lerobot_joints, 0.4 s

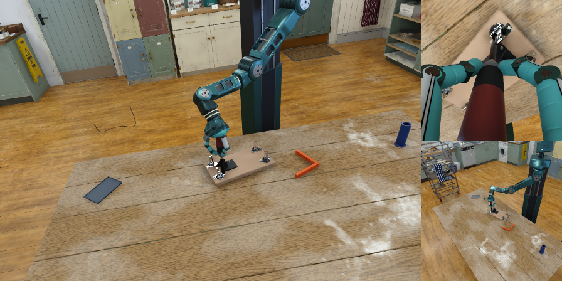R joints 94 45 45 44 -89 92, 132 -533 150, 6 1 -100, -99 10 -6, 23, tips 0 -21 152, 16 9 150, -18 10 151. Torso joints 755. Base. Camera 897 -1123 870, -67 48 -56, 64 76 -11
{"j1.pos": 93.5, "j2.pos": 45.0, "j3.pos": 44.7, "j4.pos": 43.5, "j5.pos": -89.0, "j6.pos": 91.6, "grip.pos": 16, "thumb_x.pos": 0.0, "thumb_y.pos": -21.3, "thumb_z.pos": 151.8, "index_x.pos": 15.7, "index_y.pos": 9.1, "index_z.pos": 150.5, "middle_x.pos": -17.9, "middle_y.pos": 10.3, "middle_z.pos": 151.4, "t1.pos": 754.7, "forward.pos": 0.0, "left.pos": 0.0, "turn_left.pos": 0.0}

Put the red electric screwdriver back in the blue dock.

{"j1.pos": 93.6, "j2.pos": 44.6, "j3.pos": 47.4, "j4.pos": 43.7, "j5.pos": -90.7, "j6.pos": 93.2, "grip.pos": 6, "thumb_x.pos": 0.0, "thumb_y.pos": 0.6, "thumb_z.pos": 140.5, "index_x.pos": -9.2, "index_y.pos": -4.9, "index_z.pos": 134.5, "middle_x.pos": 8.3, "middle_y.pos": -6.8, "middle_z.pos": 133.4, "t1.pos": 755.0, "forward.pos": 0.0, "left.pos": 0.0, "turn_left.pos": 0.0}
